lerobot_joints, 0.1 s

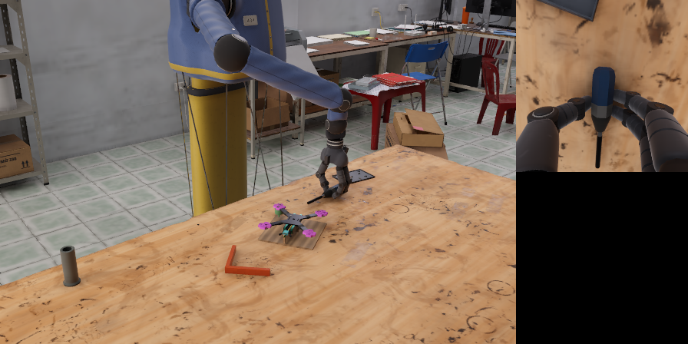R joints 80 32 -110 96 -65 -11 150, 721 -159 25, -1 0 -100, 100 3 -1, 28, tips 0 -26 176, 15 25 178, -15 25 178. Torso joints 825. Base. Camera 1926 -1694 893, -67 64 -38, 69 72 0
{"j1.pos": 79.7, "j2.pos": 32.4, "j3.pos": -110.3, "j4.pos": 95.7, "j5.pos": -65.0, "j6.pos": -11.4, "j7.pos": 150.2, "grip.pos": 18, "thumb_x.pos": 0.0, "thumb_y.pos": -25.7, "thumb_z.pos": 176.1, "index_x.pos": 15.2, "index_y.pos": 24.6, "index_z.pos": 177.9, "middle_x.pos": -15.2, "middle_y.pos": 24.7, "middle_z.pos": 177.9, "t1.pos": 824.8, "forward.pos": 0.0, "left.pos": 0.0, "turn_left.pos": 0.0}

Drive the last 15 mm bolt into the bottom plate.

{"j1.pos": 80.8, "j2.pos": 32.9, "j3.pos": -109.8, "j4.pos": 97.1, "j5.pos": -66.0, "j6.pos": -10.8, "j7.pos": 151.1, "grip.pos": 8, "thumb_x.pos": 0.0, "thumb_y.pos": -2.7, "thumb_z.pos": 166.6, "index_x.pos": 15.2, "index_y.pos": 5.8, "index_z.pos": 171.7, "middle_x.pos": -15.2, "middle_y.pos": 5.7, "middle_z.pos": 170.9, "t1.pos": 826.6, "forward.pos": 0.0, "left.pos": 0.0, "turn_left.pos": 0.0}
